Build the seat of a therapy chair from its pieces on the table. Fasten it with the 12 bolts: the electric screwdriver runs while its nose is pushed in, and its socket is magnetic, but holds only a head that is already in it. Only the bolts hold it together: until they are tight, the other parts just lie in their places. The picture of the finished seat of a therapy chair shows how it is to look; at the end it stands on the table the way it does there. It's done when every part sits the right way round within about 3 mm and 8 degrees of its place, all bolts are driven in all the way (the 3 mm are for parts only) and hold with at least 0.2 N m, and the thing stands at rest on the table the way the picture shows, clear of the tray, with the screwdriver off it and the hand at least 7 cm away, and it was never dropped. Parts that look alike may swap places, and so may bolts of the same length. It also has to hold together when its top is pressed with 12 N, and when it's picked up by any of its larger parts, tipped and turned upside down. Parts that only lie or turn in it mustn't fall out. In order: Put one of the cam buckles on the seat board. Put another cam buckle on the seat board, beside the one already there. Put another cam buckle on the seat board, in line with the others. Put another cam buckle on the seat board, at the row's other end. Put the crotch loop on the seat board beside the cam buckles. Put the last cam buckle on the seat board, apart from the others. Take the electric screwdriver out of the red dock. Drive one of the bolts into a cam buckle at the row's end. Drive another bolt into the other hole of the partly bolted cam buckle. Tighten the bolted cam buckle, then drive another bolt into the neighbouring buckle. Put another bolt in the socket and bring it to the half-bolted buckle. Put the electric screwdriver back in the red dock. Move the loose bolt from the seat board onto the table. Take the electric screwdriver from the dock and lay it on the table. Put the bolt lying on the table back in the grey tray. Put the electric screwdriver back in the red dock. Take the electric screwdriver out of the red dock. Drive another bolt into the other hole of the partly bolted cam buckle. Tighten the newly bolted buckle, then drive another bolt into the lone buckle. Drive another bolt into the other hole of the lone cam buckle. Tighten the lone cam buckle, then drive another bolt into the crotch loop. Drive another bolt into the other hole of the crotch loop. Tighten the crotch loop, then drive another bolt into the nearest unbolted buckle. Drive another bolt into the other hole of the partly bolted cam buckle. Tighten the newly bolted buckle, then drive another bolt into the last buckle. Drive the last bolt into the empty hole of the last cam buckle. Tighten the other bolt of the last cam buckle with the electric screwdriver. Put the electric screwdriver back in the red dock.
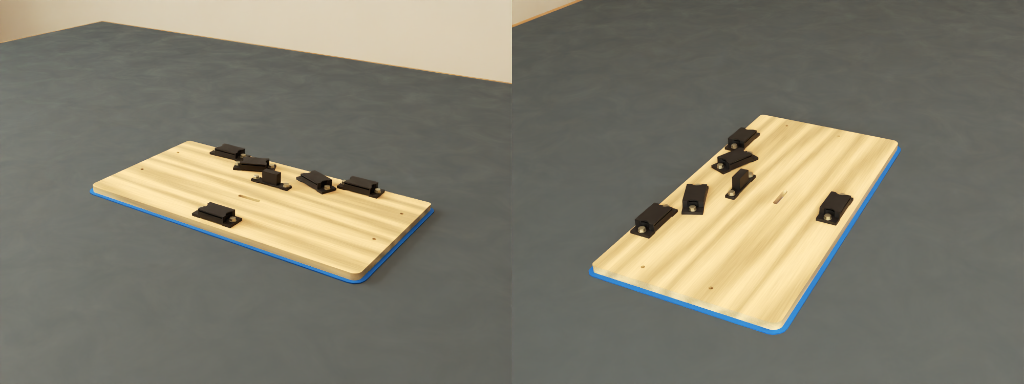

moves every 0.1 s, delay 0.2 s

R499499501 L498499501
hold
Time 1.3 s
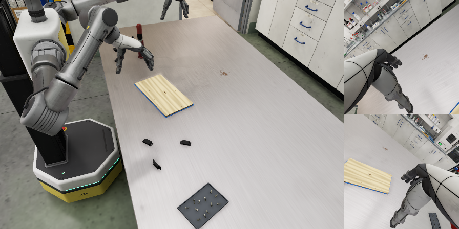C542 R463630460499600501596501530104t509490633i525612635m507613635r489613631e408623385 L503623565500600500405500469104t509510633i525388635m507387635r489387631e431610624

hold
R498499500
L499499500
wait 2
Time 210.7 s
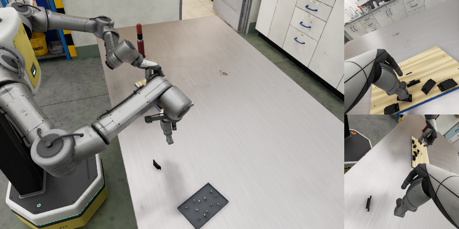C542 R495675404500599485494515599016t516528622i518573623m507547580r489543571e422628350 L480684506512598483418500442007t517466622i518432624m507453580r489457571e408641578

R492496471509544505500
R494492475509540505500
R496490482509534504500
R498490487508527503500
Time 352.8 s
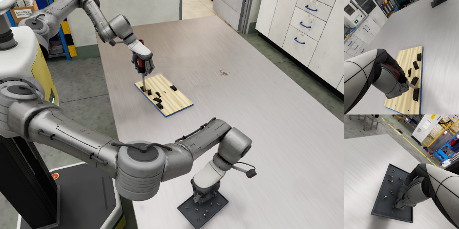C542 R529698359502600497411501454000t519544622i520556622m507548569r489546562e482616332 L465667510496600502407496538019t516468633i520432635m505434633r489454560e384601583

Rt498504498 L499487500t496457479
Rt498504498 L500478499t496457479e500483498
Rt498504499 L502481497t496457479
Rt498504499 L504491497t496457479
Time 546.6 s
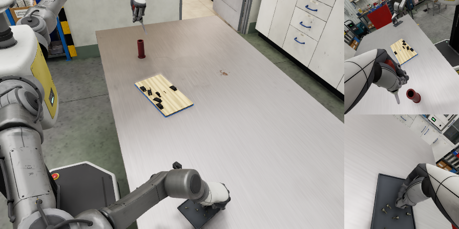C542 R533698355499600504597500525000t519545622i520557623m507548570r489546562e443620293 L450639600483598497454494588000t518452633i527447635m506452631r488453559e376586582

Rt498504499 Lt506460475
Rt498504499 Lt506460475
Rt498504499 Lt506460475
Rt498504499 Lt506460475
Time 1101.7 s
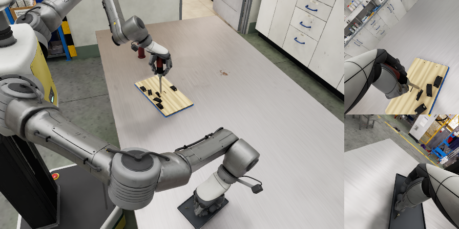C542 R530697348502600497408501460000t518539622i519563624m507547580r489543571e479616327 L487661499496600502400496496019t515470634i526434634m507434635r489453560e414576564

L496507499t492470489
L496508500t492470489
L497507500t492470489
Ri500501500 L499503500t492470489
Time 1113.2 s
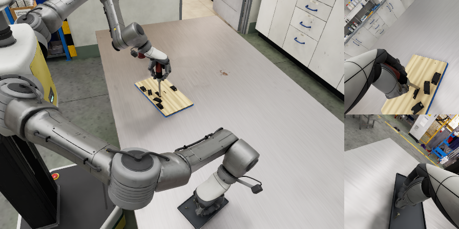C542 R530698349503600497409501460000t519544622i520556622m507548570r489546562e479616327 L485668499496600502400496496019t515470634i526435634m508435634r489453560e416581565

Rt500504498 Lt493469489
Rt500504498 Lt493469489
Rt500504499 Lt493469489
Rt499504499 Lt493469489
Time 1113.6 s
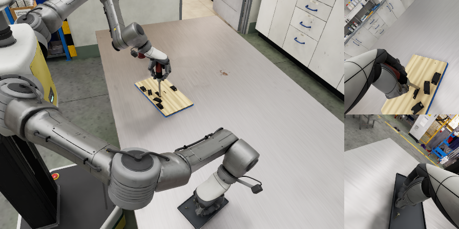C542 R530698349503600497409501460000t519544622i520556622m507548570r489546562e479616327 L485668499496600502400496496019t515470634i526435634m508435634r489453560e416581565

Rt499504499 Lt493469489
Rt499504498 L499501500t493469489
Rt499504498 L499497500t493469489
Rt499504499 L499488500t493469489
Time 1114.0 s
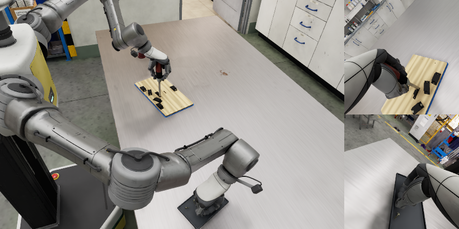C542 R530698349503600497409501460000t519544622i520556622m507548570r489546562e479616327 L485667499496600502400496496019t515470634i526435634m508435634r489453560e416581565

Rt499504499 L499480501t493469489e496485497
Rt499504499 L501481501t493469489
Rt499504499 L504490500t493469489
Rt499504498 Lt493469489
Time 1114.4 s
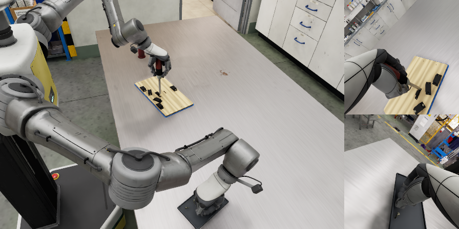C542 R530698349503600497409501460000t519544622i520556623m507548570r489546562e479616327 L486662499496600502400496496019t515470634i526434634m508434635r489453560e414577565

Rt499504498 Lt493469489
Rt499504498 Lt493469489
Rt499504499 Lt493469489
Rt499504499 Lt493469489
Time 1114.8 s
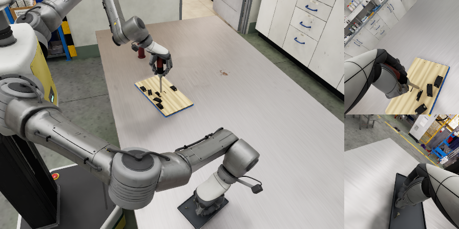C542 R530698349503600497409501460000t519544622i520556622m507548570r489546562e479616327 L487661499496600502400496496019t515470634i526434634m508434635r489453560e414576565

Rt499504499 Lt493469489
Rt499504498 Lt493469489
Rt499504498 Lt493469489
Rt499504498 Lt493469489
Rt499504499 Lt494469489
Rt499504499 Lt494469489
Rt499504499 Lt494469489
Rt499504498 Lt494469489
Rt499504498 Lt494469489m499512495
Rt499504498 Lt494469489
Rt499504499 Lt494469489
Rt499504499 Lt494470488
Rt499504499 Lt494470488
Rt499504498 Lt494470488
Rt499504498 Lt494470489
Rt499504498 Lt494470489
Rt499504499 Lt494470489
Rt499504499 Lt494469489
Rt499504499 Lt494469489
Rt499504499 Lt494470489
Rt499504498 Lt494469489
Rt499504498 Lt494469489
R499497500t499504498 Lt494469489
R499492502t499504499 Lt494469489
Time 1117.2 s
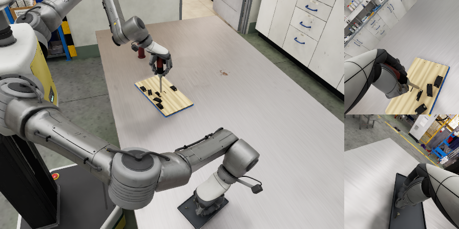C542 R530698349503600497409501460000t519544622i520556622m507548570r489546562e479616327 L487661499496600502400496496019t515470634i526434635m508434635r489453560e414576565

R500485508500503500500t499504499 L499498501t494469489
R500480516500507500500t499504499 L499498501t494469488
R501477527500512500500t499504499e510490516 Lt494469488
R502477536500516500500t499504499e513486522 Lt494469488
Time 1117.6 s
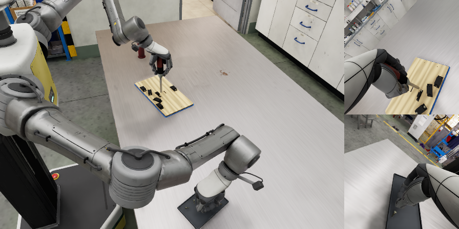C542 R531692352502600497407501464000t519544622i520556623m507548570r489546562e480614328 L487661499496600502400496496019t515470634i526434635m508434635r489453560e414576565

R502478541502519501500t499504498 Lt494469489
R501481543506521501500t499504498 L499499500t494470489
R500485544511522500500t499504498 L501495498t494470489
R498489544515521499500t499504498e501499502 L504491495498500501500t494469488
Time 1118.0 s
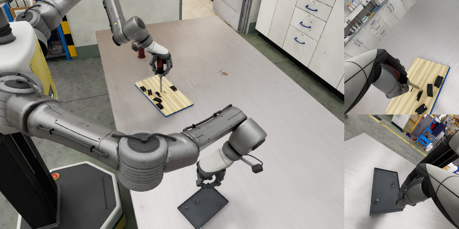C542 R532683369501600500400501491000t519545622i520556623m507548570r489546562e484609335 L487661499496600502400496496019t515470634i526434635m508434635r489453560e415576565

R495492545517521498500t499504498 L512487488495500502500t494469489e506496490
R493496546519521497500t499504498 L521485481492500503500t494469489
R490502543521520496500t498504499 L528484475490500504500t494469489e516496480
R489504542522518494500t498504499e486509476 L533481472488500504500t494469488
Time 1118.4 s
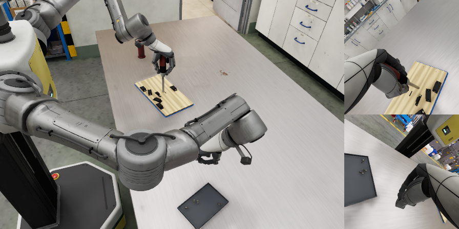C542 R531680390507598521403502523000t519545622i520556623m507548570r489546562e482611331 L492657494492600495400492496019t515470634i526434635m508434635r489453560e418574561

R487511541522515493500t498504498 L534485469487501504500t494469488e524499476
R487514541522511492500t498503498 L534486468486500504500t494469488
R485519540521506491500t498503498 L534492467486500504500t495470488
R483523538520503491500t498504498 L533499467487500505500t495470489
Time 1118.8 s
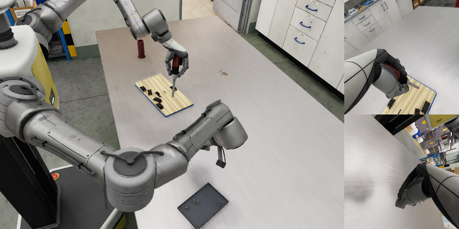C542 R527684409523586546411500545000t519545622i520556623m507548570r489546562e477615323 L507650480485596476401484499019t515470634i526434635m508434635r489453560e427572551

R485520531517501492500t498504499 L533501468487500505500t495470489
R488518522512500493500t498504499 L532503468487500504500t495470489
R493514513507500495500t498504499 L530508470488500504500t495470489e527530473
R497509505t498504498 L527512472489500503500t495470489
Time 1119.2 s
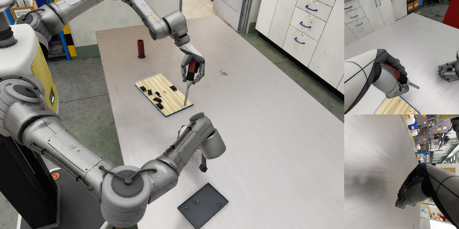C542 R522693423533570563412499547000t519545622i520556623m507548570r489546562e474627321 L522651464477588458403476504019t515470634i526434635m507434635r489453560e440581541

R498506501t498503498 L516517474492500502500t495470489
R498504501501500500500t498503498 L505521478496499501500t495470489
Rt498504498e502501504 L497521484498499500500t495470489e508513489
Rt498504499 L494519487t495470489
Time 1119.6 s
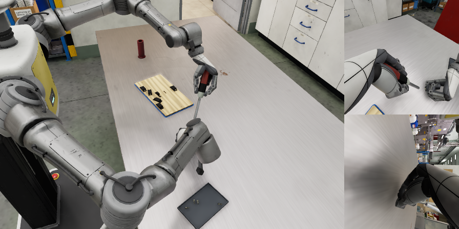C542 R521696425534567565412499547000t519545622i520556623m507548570r489546562e473630321 L530658452473581448404472507019t515470634i526434635m507434635r489453560e448592531

Rt498504499 L494513491t495470489
Rt498504499 L495508496t495470489
Rt498503498 L497502499t495470489
Rt498503498 Lt495470489
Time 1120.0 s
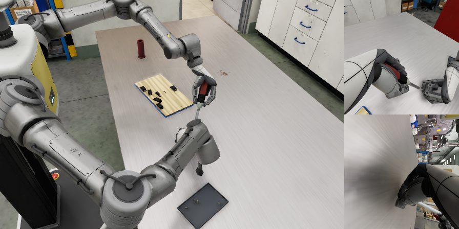C542 R521696425534567566412499547000t519545622i520556623m507548570r489546562e473629321 L529664447473580447404472507019t515470634i526434635m507434635r489453560e449594529

Rt498503498 Lt495470489
Rt498504499 Lt495470489
Rt498504499 Lt495470489
Rt498504499 Lt495470489
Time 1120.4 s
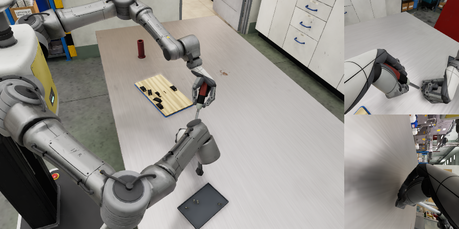C542 R521696425534567566412499547000t519545622i520556623m507548570r489546562e473629321 L529664447473580447404472507019t515470634i526434635m507434635r489453560e449594529

Rt498504498 Lt495470489
Rt498503498 Lt495470489
Rt498503498 Lt495470489
Rt498504498 Lt495470489
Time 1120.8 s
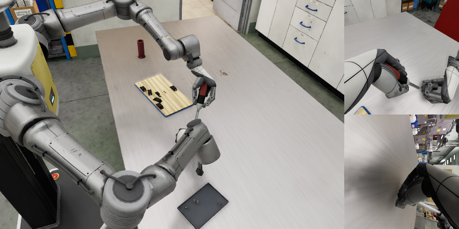C542 R521696425534567566412499547000t519545622i520556623m507548570r489546562e473629321 L529664447473580447404472507019t515470634i526434635m507434635r489453560e449594529

Rt498504499 Lt495470489
Rt498504499 Lt495470489
Rt498504499 Lt495470489
Rt498503498 Lt495470489
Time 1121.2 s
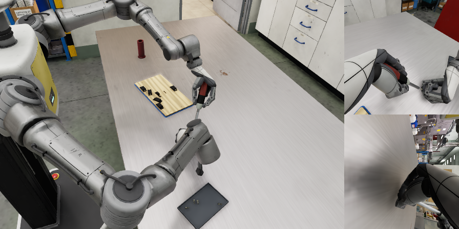C542 R521696425534567566412499547000t519545622i520556623m507548570r489546562e473629321 L529664447473580447404472507019t515470634i526434635m507434635r489453560e449594529

Rt498503498 Lt495470489
Rt498503498 Lt495469489
Rt498504499 Lt495469489
Rt498504499 Lt495470489
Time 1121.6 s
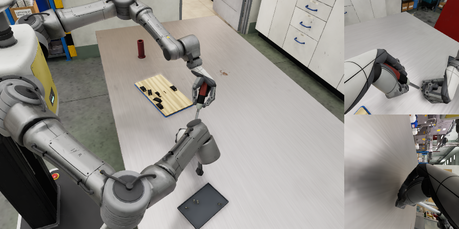C542 R521696425534567566412499547000t519544622i520556623m507548570r489546562e473629321 L529664447473580447404472507019t515470634i526434635m507434635r489453560e449594529

Rt498504499 Lt495469488
Rt498504498 Lt495469488
Rt498503498 Lt495469488
Rt498503498 Lt495469488
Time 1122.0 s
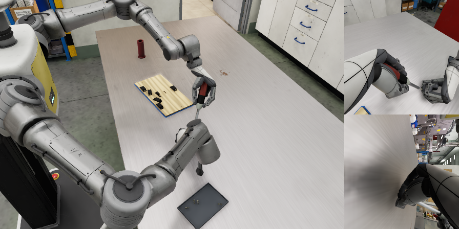C542 R521696425534567566412499547000t519545622i520556623m507548570r489546562e473629321 L529664447473580447404472507019t515470634i526434635m507434635r489453560e449594529

Rt498504498 Lt495470489
Rt498504499 L498501499t495470489
Rt498504499 L497506495t495470489
Rt498504499 L496510493t495469488
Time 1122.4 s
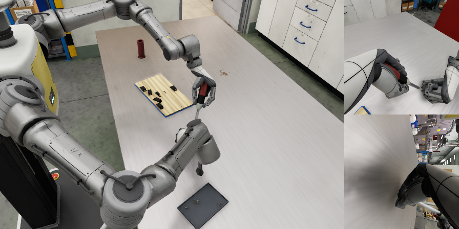C542 R521696425534567566412499547000t519545622i520556623m507548570r489546562e473629321 L529665447473580447404472507019t515470634i526434635m507434635r489453560e449594529

Rt498503498 L496511492t496469488
Rt498503498 L496509493t496469488
Rt498503498 L497505496500500499500t496470489
Rt498504499 L497503498t496470489
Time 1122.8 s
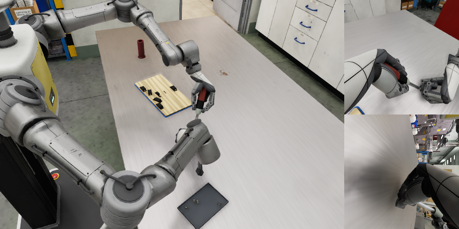C542 R521696425534567566412499547000t519545622i520556623m507548570r489546562e473629321 L528670443473580447404472507019t515470634i526434635m507434635r489453560e451597527

Rt498504499 L497503498t496470488
R499498500t498504499 L497503497t496469488
Rt498504498 L498502497t496469489
Rt498504498 L498502498t496469489
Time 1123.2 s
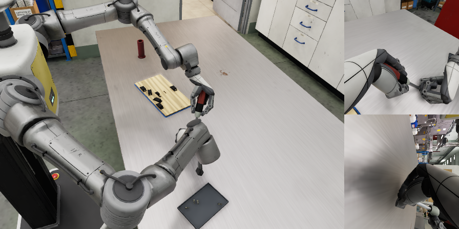C542 R521696425534567565412499547000t519545622i520556623m507548570r489546562e473629321 L527672442473580447404473507019t515470634i526434635m507434635r489453560e451598527

Rt498504498 L497503498t496469489
Rt498504498 L497503498t496469489e502502495
Rt498504498 L497503498t496469489
Rt498504498 L497503497t496469489
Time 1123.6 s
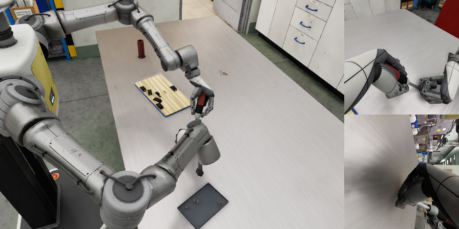C542 R521697424534567565412499547000t519544622i520557623m507548570r489546562e473630321 L527673441473580447404473507019t515470634i526434635m507434635r489453560e451598526

Rt498504498 L497503497t496469489
Rt498504498 L497503498t496469489
Rt498505498 Lt496469489
Rt498504499 L496501499t496469489
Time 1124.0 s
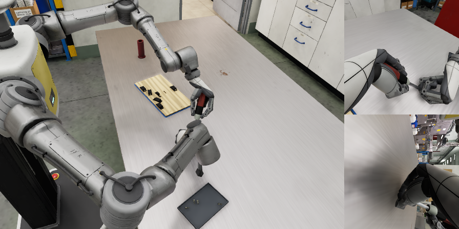C542 R521697424534567565412499547000t519544622i520556623m507548570r489546562e473630321 L527674441473580447404473507019t515470634i526434635m507434635r489453560e451598526

R500497503 L497500500t496470488
Rt500503499 L498498501t496469488
Rt500503499 L498497501t496469489
Rt500503499 L498496501t496470489
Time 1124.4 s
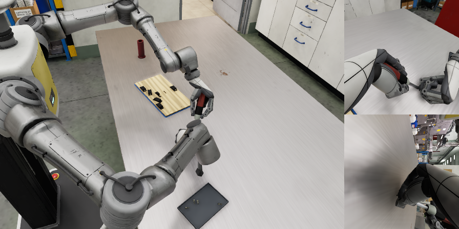C542 R521696424534567565412499547000t519546621i520556622m507548570r489546562e473630321 L527674441474581447404473507019t515470634i526434635m507434635r489453560e451598526

Rt500503499 L498495502t496470488
R499499501t500503499 L499494503t496469488
Rt500503499 L500492504t496469488
Rt500503499 L501489506t496469488
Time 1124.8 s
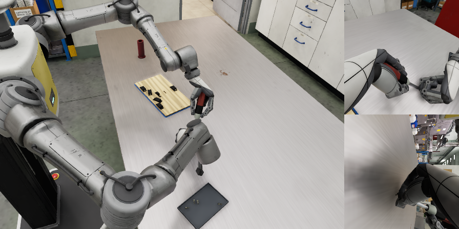C542 R521696425534567566412499547000t519546621i520556622m507548570r489546562e473630321 L527673442474581447404473507019t515470634i526434635m507434635r489453560e451597526

Rt500503499 L502484510t496469488
Rt500503499 L504479514t496469488
Rt500503499 L505475518t496469488
Rt500503499 L505474517t496469488e497492505
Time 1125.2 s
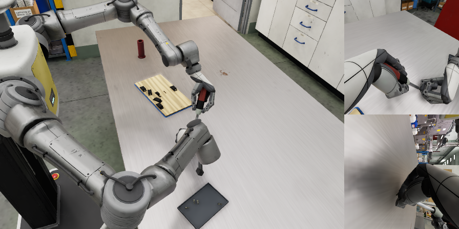C542 R521696425534567566412499547000t519546621i520556622m507548570r489546562e473630321 L529667446474581447404473507019t515470634i526434635m507434635r489453560e450596529

Rt500503499 L504478515t496469488
Rt500503499 L502484511t496469488
Rt500503499 L500492505t496469488
Rt500503499 Lt496469488
